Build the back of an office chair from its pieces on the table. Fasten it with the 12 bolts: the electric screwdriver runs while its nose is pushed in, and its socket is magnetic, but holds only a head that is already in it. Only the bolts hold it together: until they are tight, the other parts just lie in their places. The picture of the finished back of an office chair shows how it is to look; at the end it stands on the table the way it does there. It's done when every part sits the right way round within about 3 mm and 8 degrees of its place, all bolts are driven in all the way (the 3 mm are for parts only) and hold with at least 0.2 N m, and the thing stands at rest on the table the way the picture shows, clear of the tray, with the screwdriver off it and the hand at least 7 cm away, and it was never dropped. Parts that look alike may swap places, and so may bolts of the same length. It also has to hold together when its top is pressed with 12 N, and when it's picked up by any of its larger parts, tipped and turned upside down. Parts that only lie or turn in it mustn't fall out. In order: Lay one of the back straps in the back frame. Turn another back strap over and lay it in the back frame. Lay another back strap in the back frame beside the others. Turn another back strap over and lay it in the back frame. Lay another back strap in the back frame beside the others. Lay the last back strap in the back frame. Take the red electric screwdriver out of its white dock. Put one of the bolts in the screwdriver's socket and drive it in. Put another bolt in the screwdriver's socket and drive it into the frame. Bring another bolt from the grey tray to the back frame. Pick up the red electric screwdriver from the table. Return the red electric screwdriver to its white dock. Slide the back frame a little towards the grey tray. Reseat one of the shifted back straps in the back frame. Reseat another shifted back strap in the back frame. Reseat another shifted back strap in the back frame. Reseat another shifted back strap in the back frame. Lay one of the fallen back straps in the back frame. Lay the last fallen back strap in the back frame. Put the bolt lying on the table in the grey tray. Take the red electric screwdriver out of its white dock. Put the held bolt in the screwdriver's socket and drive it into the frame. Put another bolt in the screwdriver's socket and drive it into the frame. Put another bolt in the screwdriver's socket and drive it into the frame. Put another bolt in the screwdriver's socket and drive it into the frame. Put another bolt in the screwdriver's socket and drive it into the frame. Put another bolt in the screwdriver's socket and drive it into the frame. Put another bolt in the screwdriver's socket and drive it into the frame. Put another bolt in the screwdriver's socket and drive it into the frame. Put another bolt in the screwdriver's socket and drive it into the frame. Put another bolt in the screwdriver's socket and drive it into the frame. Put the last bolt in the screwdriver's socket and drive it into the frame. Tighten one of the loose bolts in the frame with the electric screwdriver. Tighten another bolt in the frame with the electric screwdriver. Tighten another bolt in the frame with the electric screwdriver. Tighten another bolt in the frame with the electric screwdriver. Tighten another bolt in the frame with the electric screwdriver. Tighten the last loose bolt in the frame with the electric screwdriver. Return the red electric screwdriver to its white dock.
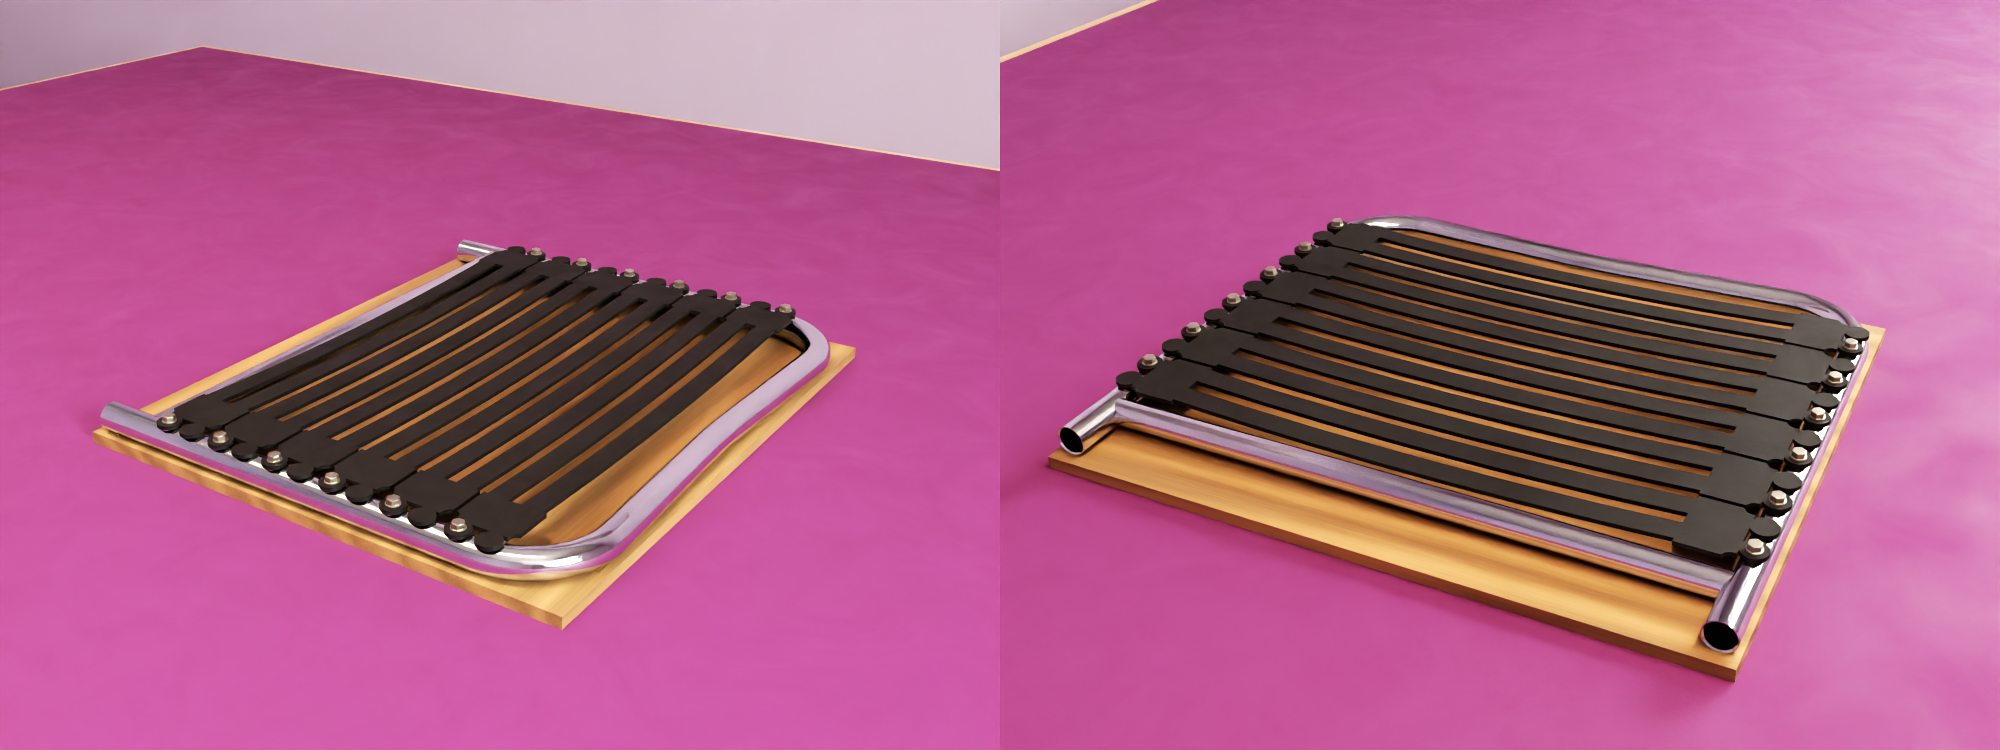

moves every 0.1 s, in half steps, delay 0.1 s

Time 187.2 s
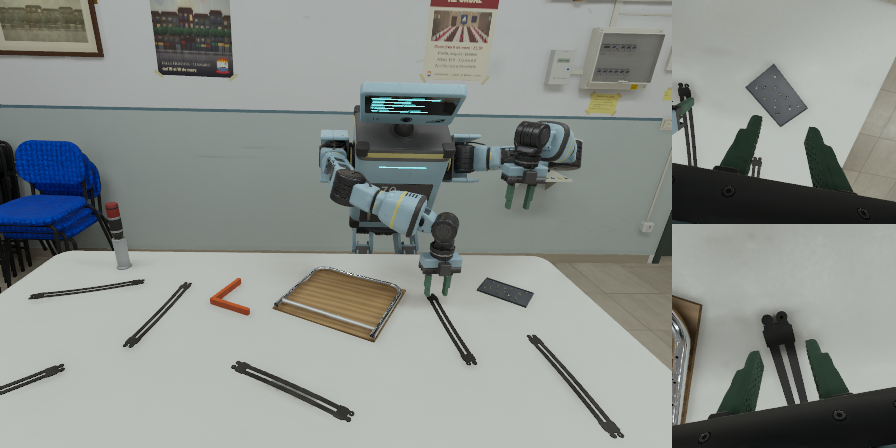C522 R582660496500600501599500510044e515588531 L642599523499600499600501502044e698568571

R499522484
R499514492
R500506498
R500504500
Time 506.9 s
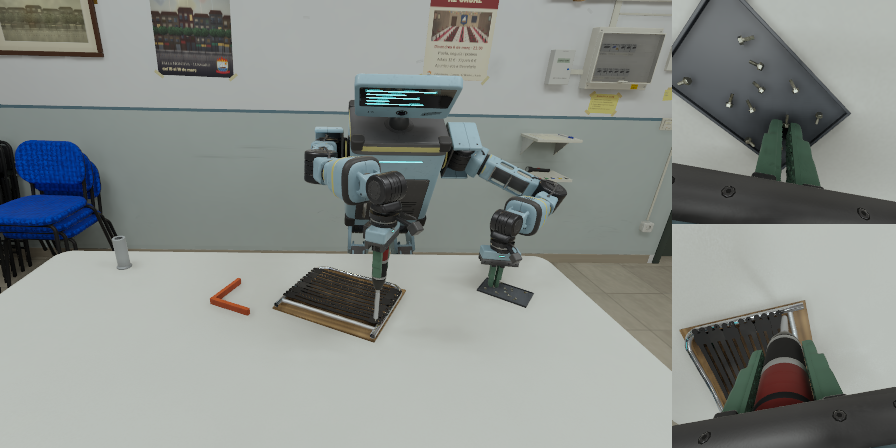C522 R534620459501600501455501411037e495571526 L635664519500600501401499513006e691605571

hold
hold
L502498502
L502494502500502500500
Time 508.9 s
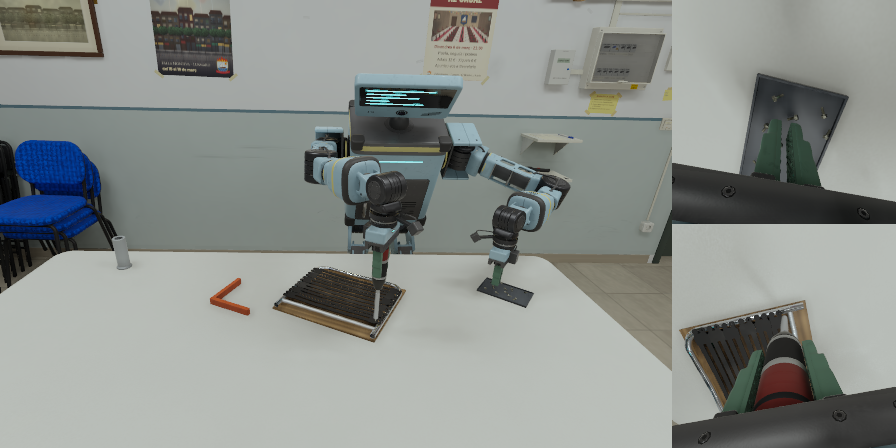C522 R534620459501600501455501411037e495570526 L633659512500600499568501574007e690598565

L500498494500590500500
L499496492500586500500
L500496494500574500500
L500498498500550500500
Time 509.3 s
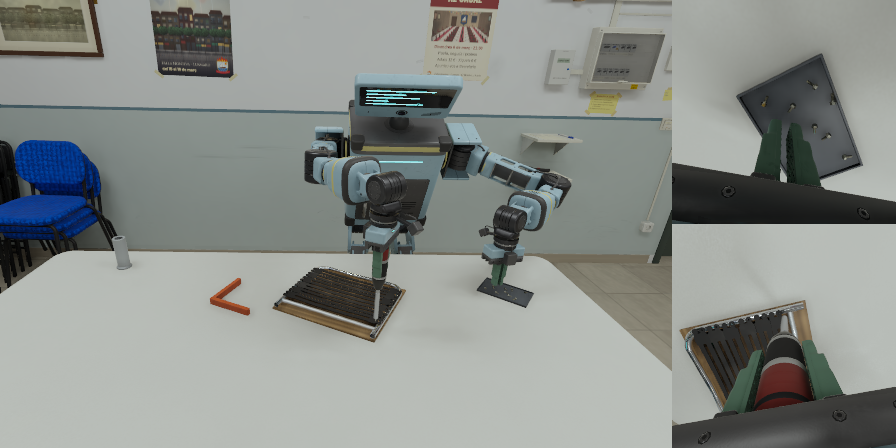C522 R534620459501600501455501411037e495571526 L633658511499600499599501514007e689597564

L500498500500530500500
hold
L500500500
L500500500500500500500
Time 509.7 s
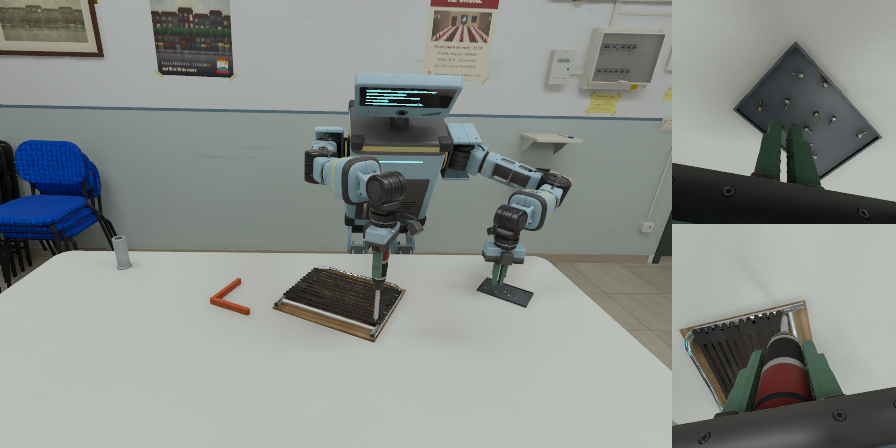C522 R534620459501600501455501411037e495571526 L633657511499600499599501488007e689596564

hold
hold
hold
hold
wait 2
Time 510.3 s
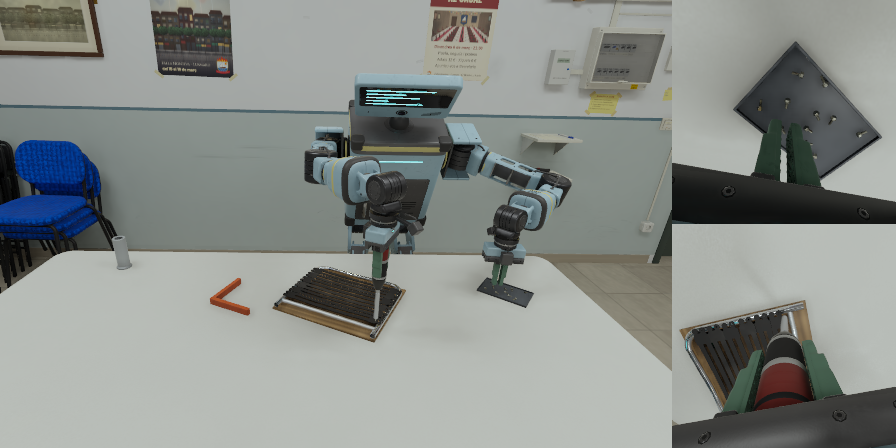C522 R534620459501600501455501411037e495570526 L633657510499600499599501488007e689597564

hold
hold
hold
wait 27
L500504502
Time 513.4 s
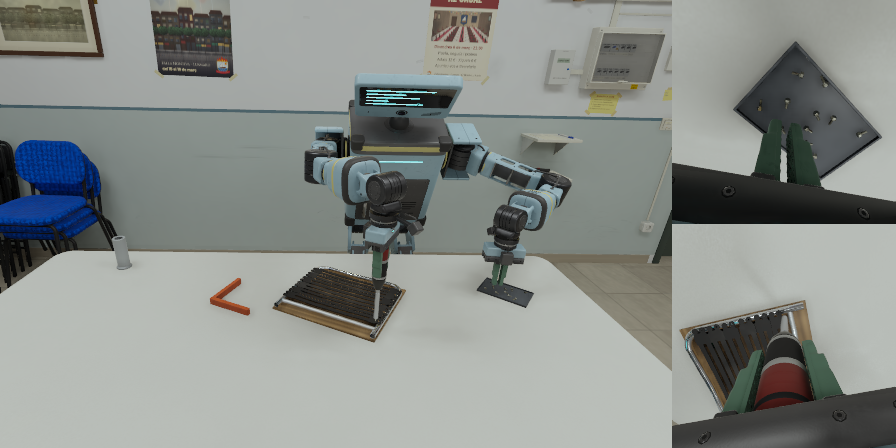C522 R534620459501600501455501411037e495570526 L633657510499600499599501488007e689597564

L500510504500498500500
L501518508500496500500
L501522510500494500500
L501522510
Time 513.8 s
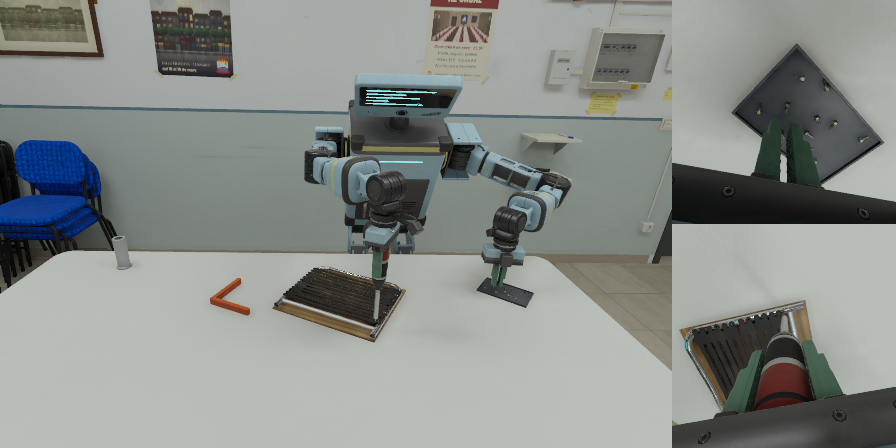C522 R534620459501600501455501411037e495570526 L633660511499600499599501489007e689597564

L500520506500496500500
L500514502
L498510500
hold
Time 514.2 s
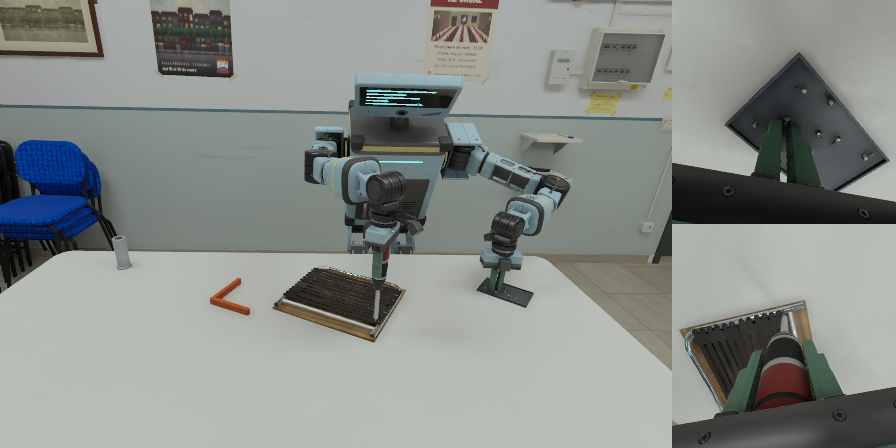C522 R534620459501600501455501411037e495571526 L633664513499600499600501493007e690599565

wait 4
L498502500500500500497
hold
hold
L500500500
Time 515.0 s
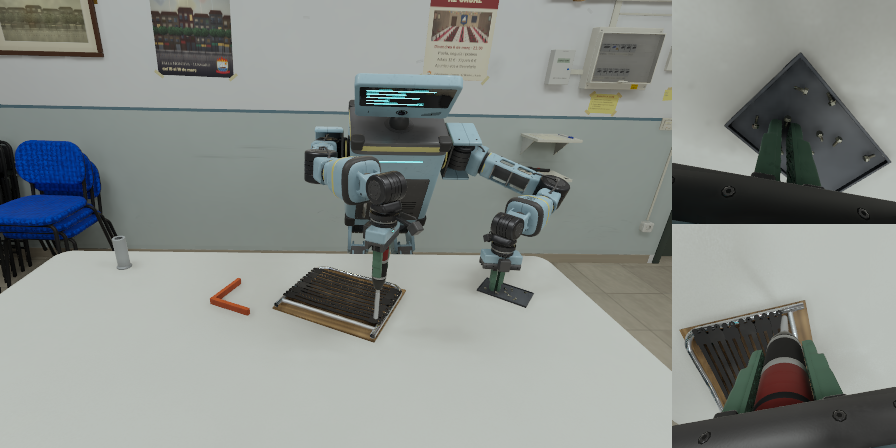C522 R534620459501600501455501411037e495571526 L633664513500600499600500493007e689599565

hold
L500500500500500500497
hold
L500502502
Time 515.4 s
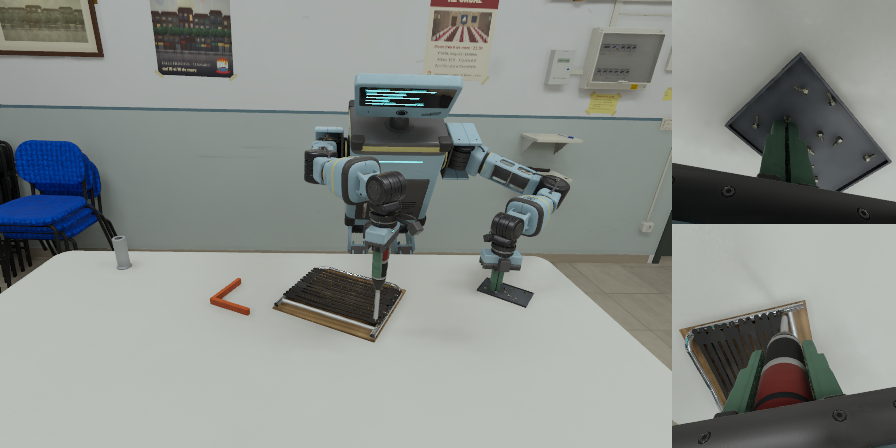C522 R534620459501600501455501411037e495571526 L633664513499600499600501493001e689599565

L500502500500500500505
hold
hold
hold
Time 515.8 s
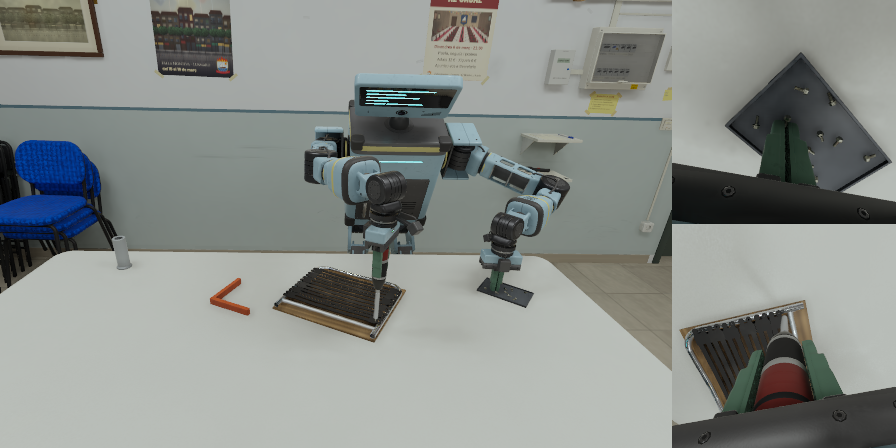C522 R534620459501600501455501411037e495570526 L633664513499600499600501493002e689599565

hold
hold
hold
hold
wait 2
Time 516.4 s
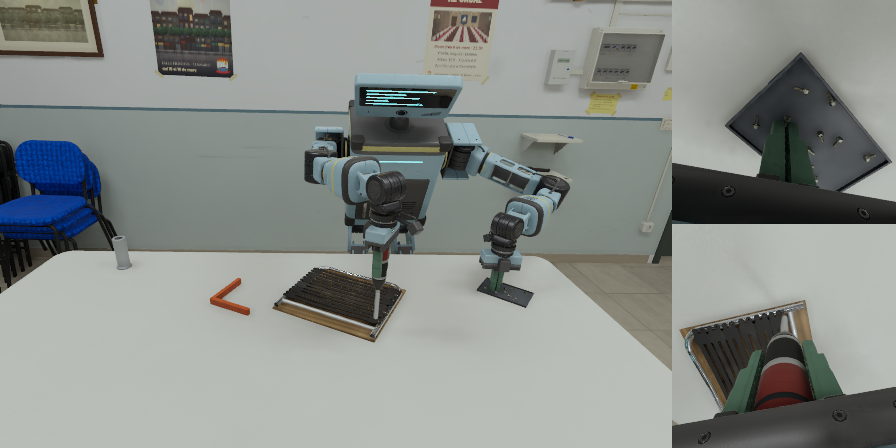C522 R534620459501600501455501411037e495571526 L633664513499600499600501493002e689599565

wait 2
Le498518506
hold
L500502502
hold
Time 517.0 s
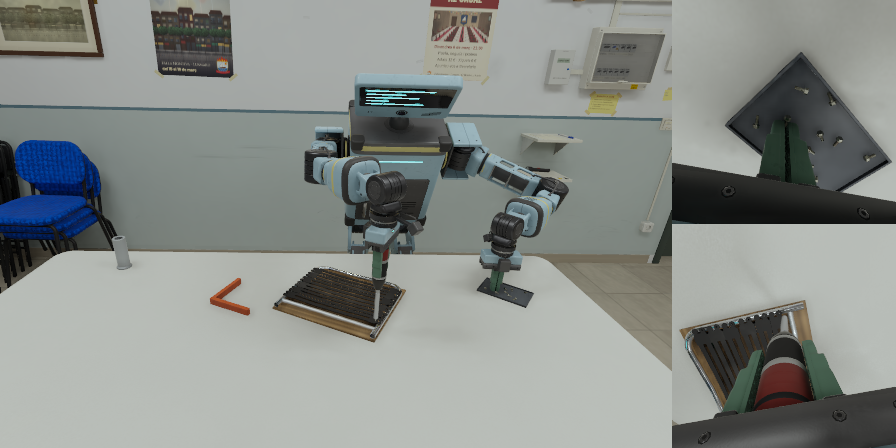C522 R534620459501600501455501411037e495571526 L633664513499600499600501493002e689601566

hold
hold
hold
hold
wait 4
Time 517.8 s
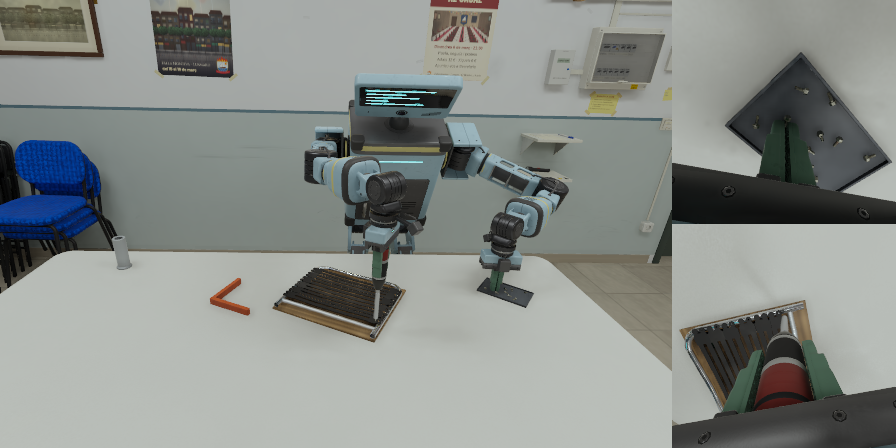C522 R534620459501600501455501411037e495571526 L633664513499600499600501493002e689601566

hold
hold
hold
hold
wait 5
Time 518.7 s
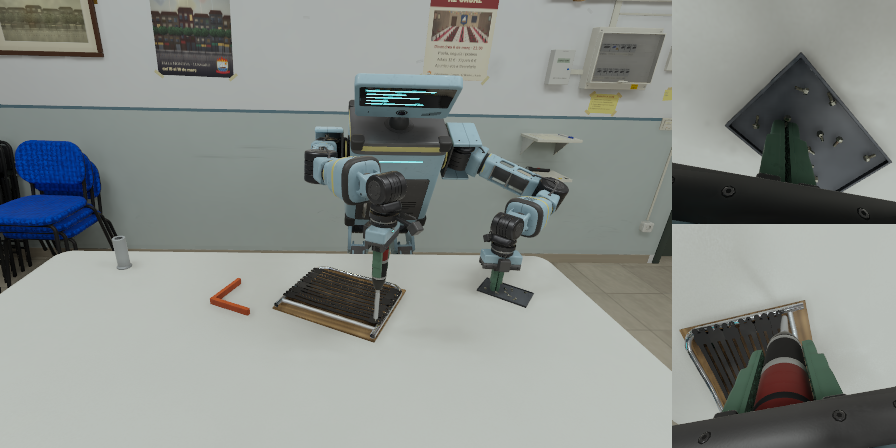C522 R534620459501600501455501411037e495571526 L633664513499600499600501493002e689601566

hold
R504500502
R512506505
R515508507
R509506507
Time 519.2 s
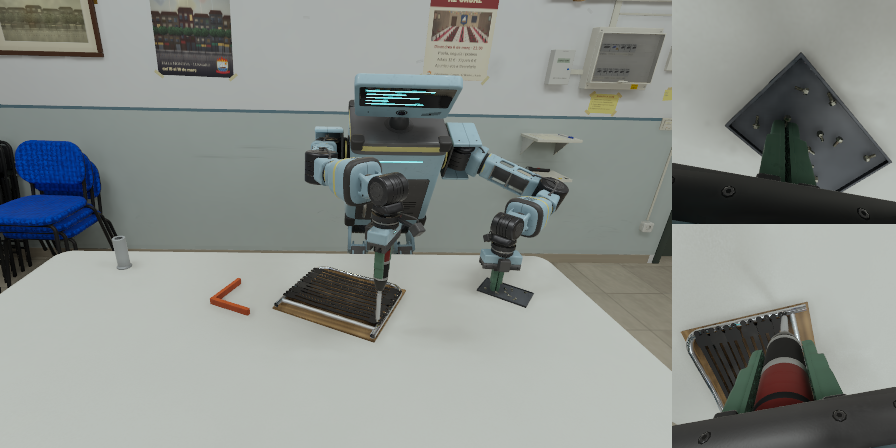C522 R536621460501600501455501411037e495571526 L633664513499600499600501493002e689601566

R504504506
R502504502
R502502500
hold
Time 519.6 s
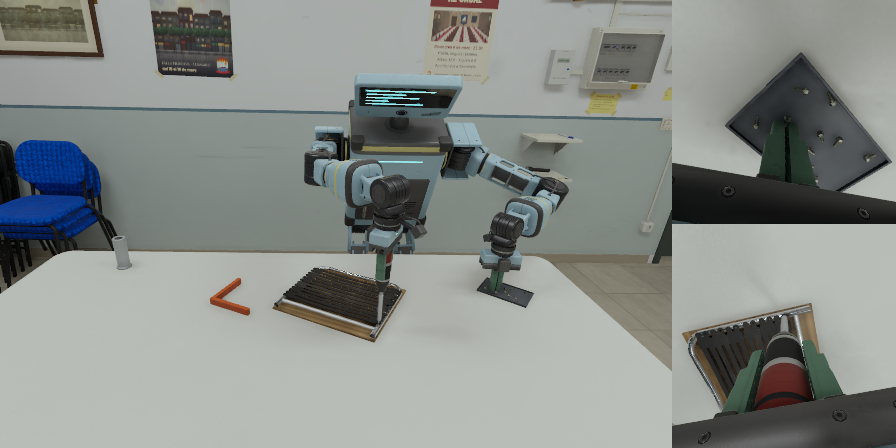C522 R537623461500600501455501411037e495572526 L633664513499600499600501493002e689601566

hold
hold
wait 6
R502500498
hold
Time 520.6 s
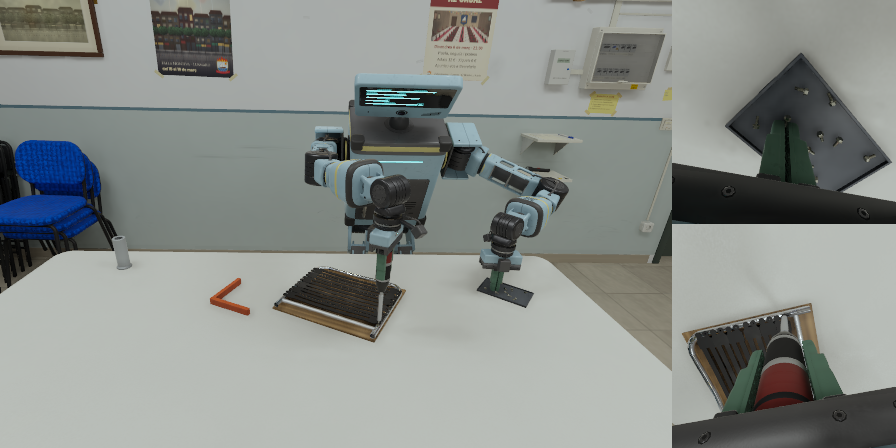C522 R537623461500600501455501411037e495572526 L633664513499600499600501493002e689601566

hold
R502500500
hold
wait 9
R500496500
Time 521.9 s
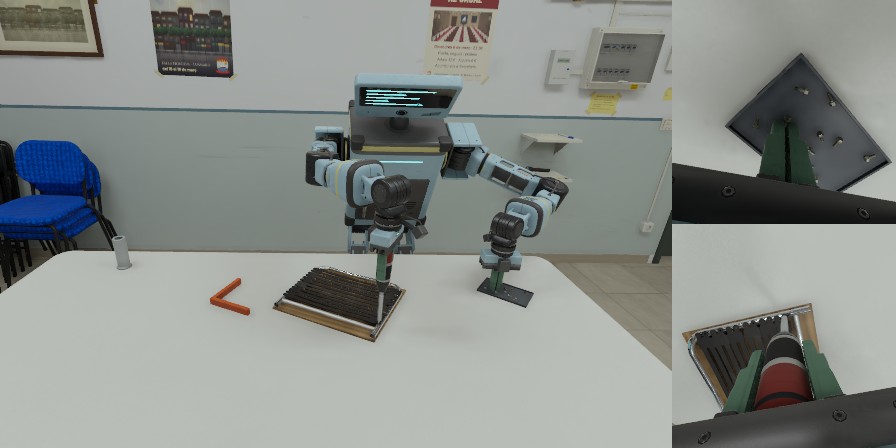C522 R537623460500600501455501411037e496572526 L633664513499600499600501493002e689601566

hold
R500498498
R500500498
R498502500498500500500
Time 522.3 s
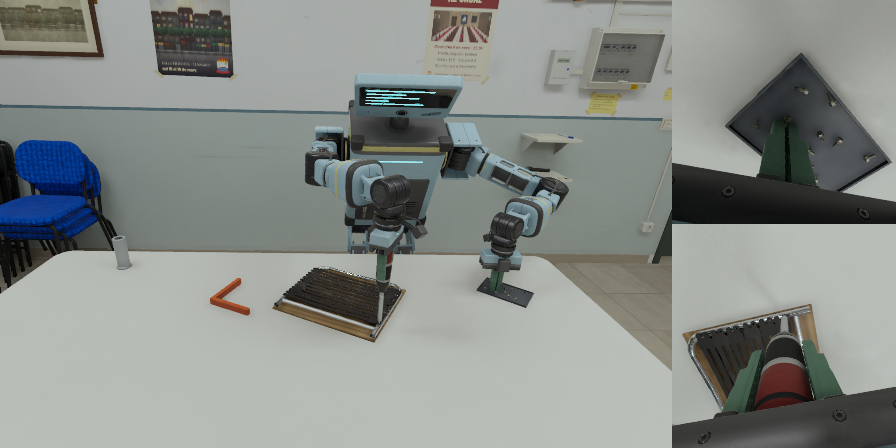C522 R537623460501600501455501411037e495572526 L633664513499600499600501493002e689601566

R498502500
hold
hold
hold
hold
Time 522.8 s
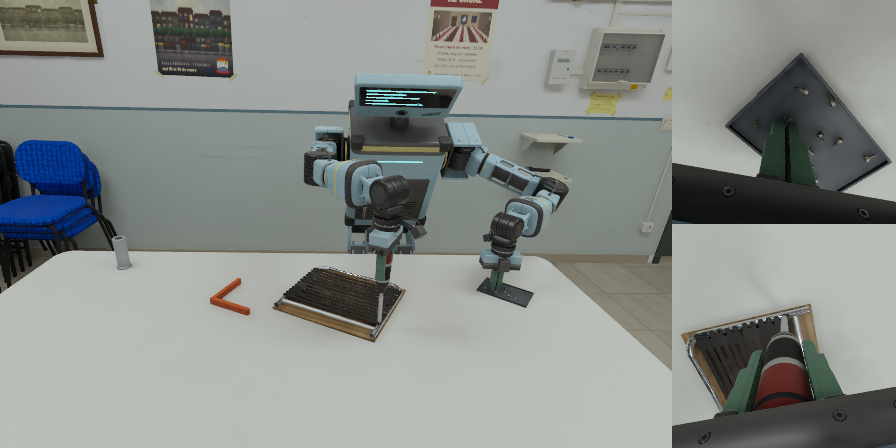C522 R537623460501600500455501411037e495572526 L633664513499600499600501493002e689601566

hold
R500500498
R498500494
R497500490
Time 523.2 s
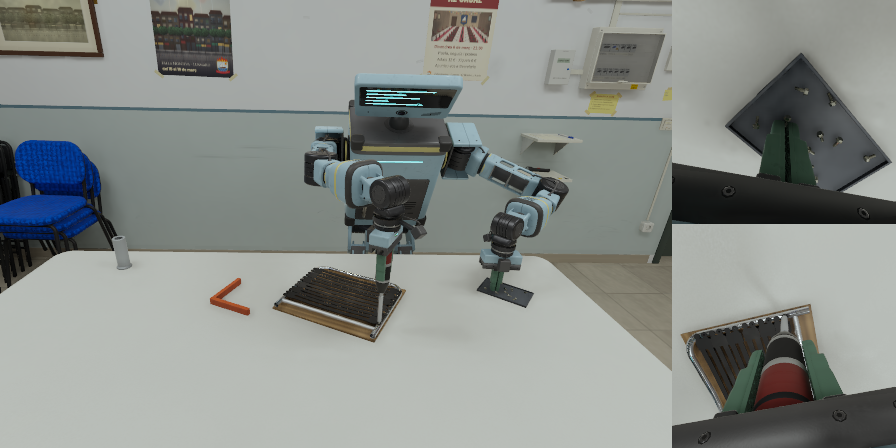C522 R537623460501600501455501411037e495572526 L633664513499600499600501493002e689601566

R497502492
hold
R500500502
R502500502
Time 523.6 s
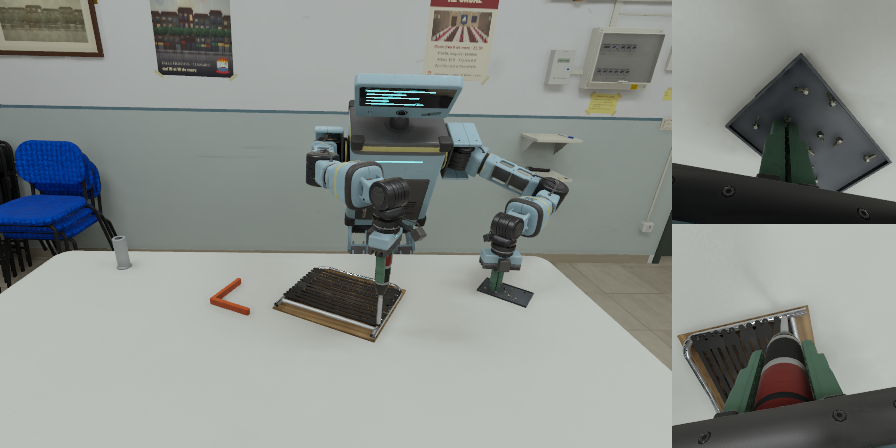C522 R536624459501600500455501411037e496572526 L633664513499600499600501493002e689601566

hold
R500500500
hold
hold
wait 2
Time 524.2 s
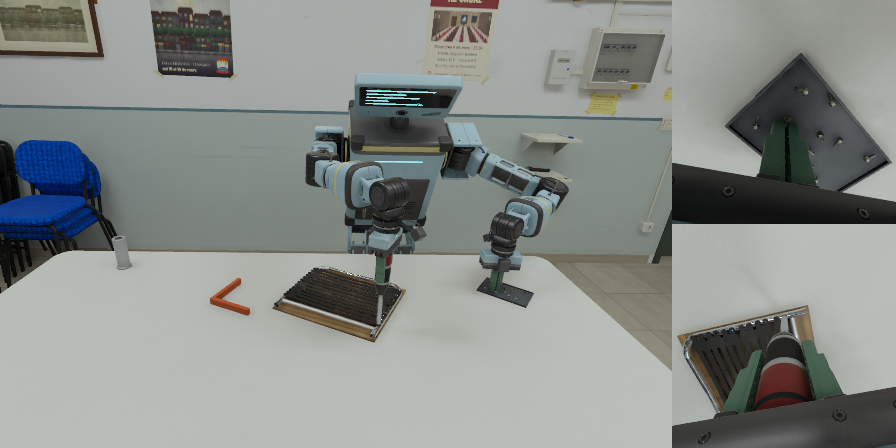C522 R536624459501600500455500411037e496572526 L633664513499600499600501493002e689601566

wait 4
R502500502
hold
R502500502
hold
hold
R500500500
R498500500
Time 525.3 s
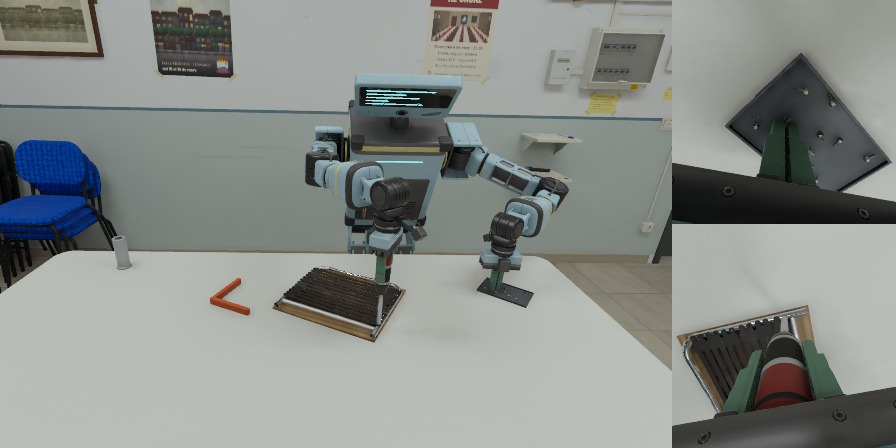C522 R536624459500600500455500411037e496572526 L633664513499600499600501493002e689601566

hold
hold
hold
hold
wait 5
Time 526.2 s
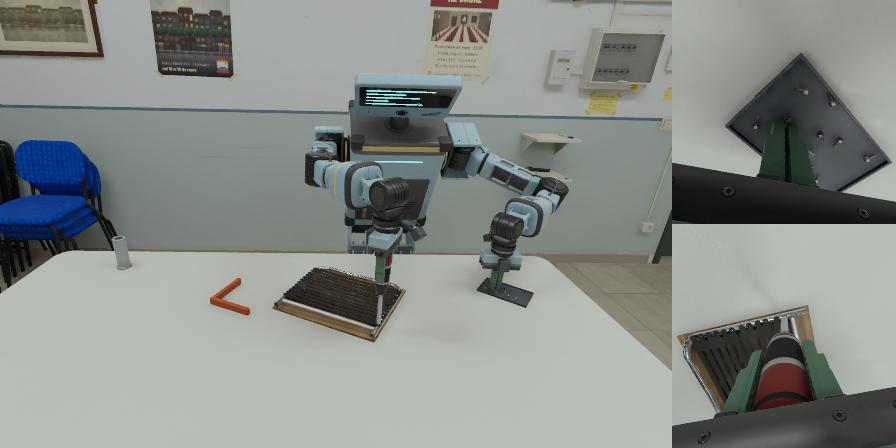C522 R536624459501600500455500411037e495572526 L633664513499600499600501493002e689601566

R500502500
R500506500
R500510498
hold
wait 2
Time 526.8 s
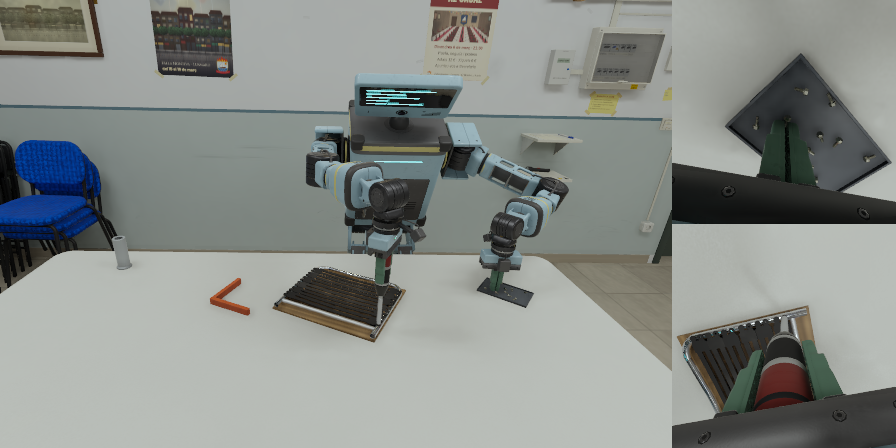C522 R536624459501600500455501411037e496573526 L633664513499600499600501493002e689601566

hold
R500506500
hold
hold
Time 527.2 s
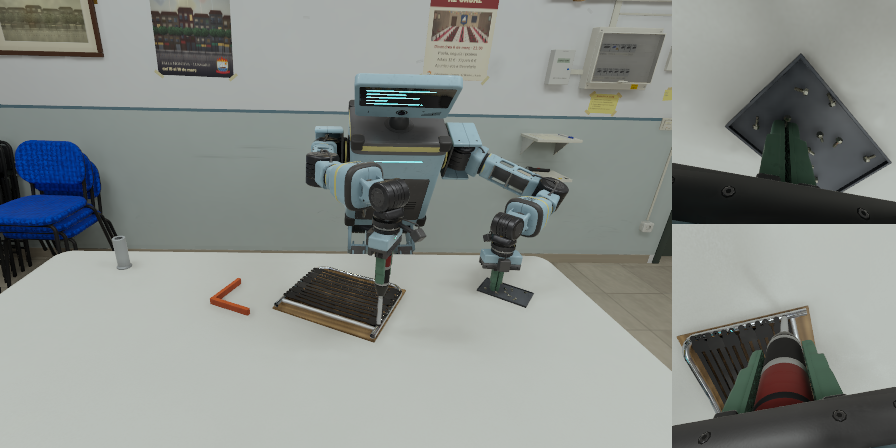C522 R536624459501600500455500411037e496573526 L633664513499600499600501493002e689601566

hold
hold
hold
R500506498
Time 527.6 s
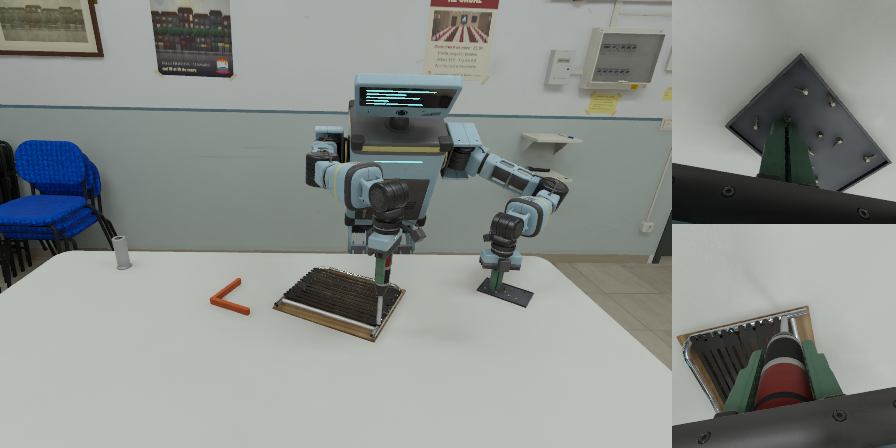C522 R536625459501600500455501411037e496573526 L633664513499600499600501493002e689601566

hold
R500500500
R500498500
R500498500
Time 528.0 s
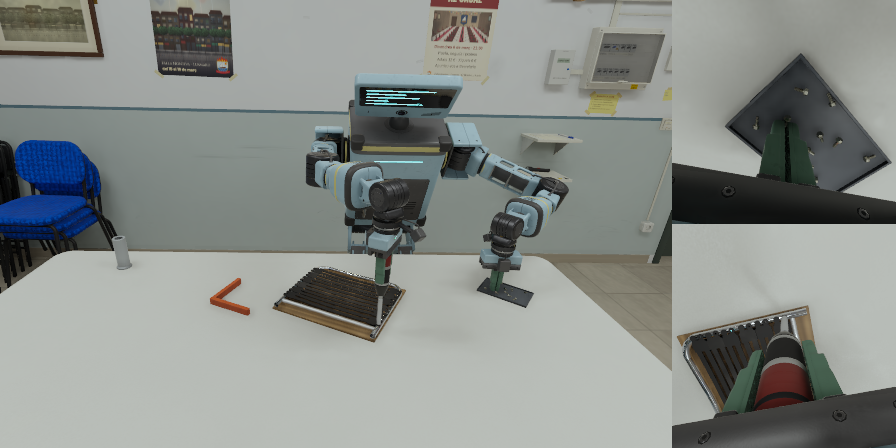C522 R536624459501600500455501411037e496573526 L633664513499600499600501493002e689601566

R500500500
hold
hold
hold
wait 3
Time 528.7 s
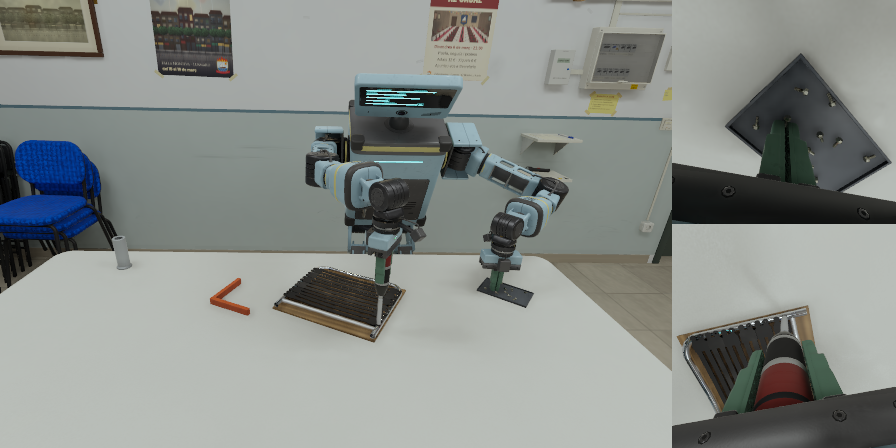C522 R536624459501600500455501411037e496573526 L633664513499600499600501493002e689601566

hold
R502504500
R502508500
hold
R500508500
